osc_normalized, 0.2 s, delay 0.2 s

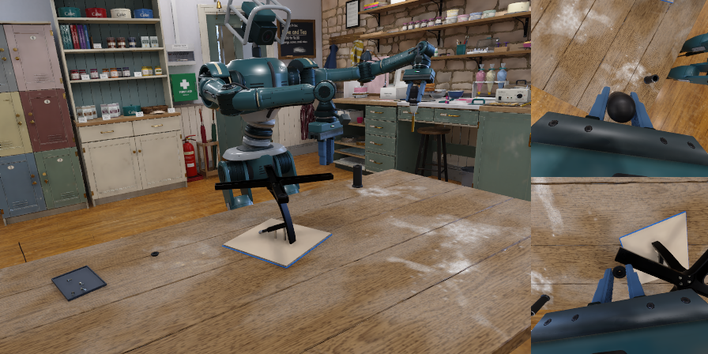R 575 -82 244, -1 0 -100, 22 -98 0, 23. L 428 490 374, 13 -42 -90, -96 -29 0, 34. Base. Camera 1445 -784 515, -84 47 -27, 50 86 -6

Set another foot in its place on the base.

[0.006, -0.005, -0.032, 0.000, 0.000, 0.000, 0.82, 0.000, 0.000, 0.000, 0.000, 0.000, 0.000, 1.00, 0.000, 0.000, 0.000]
